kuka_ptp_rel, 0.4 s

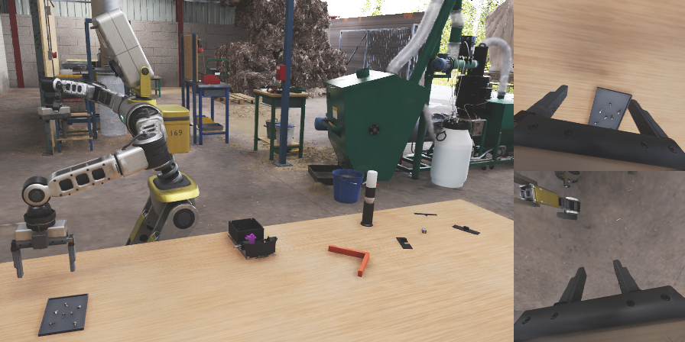R joints 106 70 -88 123 -76 101 -55, 345 -277 262, 0 0 -100, 94 35 0, 50. L joints 77 84 -91 84 -90 75 83, 374 540 85, -1 0 -100, -99 10 0, 110. Torso joints 385. Base. Camera 285 1638 643, -39 -88 -28, -92 39 3

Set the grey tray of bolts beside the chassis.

L: PTP_REL {A1 -1.42, A2 1.04, A3 -0.17, A4 -3.81, A5 1.41, A6 -1.47, A7 -5.06}
